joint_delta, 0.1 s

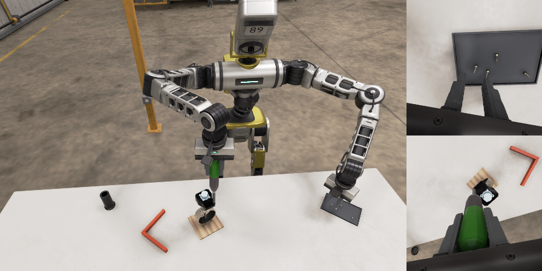R joints 114 31 -106 74 -69 93 46, 522 -183 364, 0 -1 -100, -9 -100 0, 30. L joints 88 51 -125 84 -87 53 159, 457 330 47, 0 -1 -100, 81 59 0, 26. Torso joints 452. Base. Camera 1019 -227 944, -76 2 -65, 5 100 -3

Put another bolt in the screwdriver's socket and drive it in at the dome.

R498501500502499497501471 L500500500501500500500500
